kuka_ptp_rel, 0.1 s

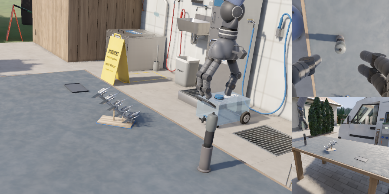R joints 92 31 -106 101 -74 -4 163, 761 -122 296, 4 0 -100, 100 -5 4, 75, tips 0 -50 177, 15 48 178, -15 48 178. Torso joints 918. Base. Camera 1628 721 657, -54 -78 -32, -84 54 8

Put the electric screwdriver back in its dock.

GRIP(75.4)
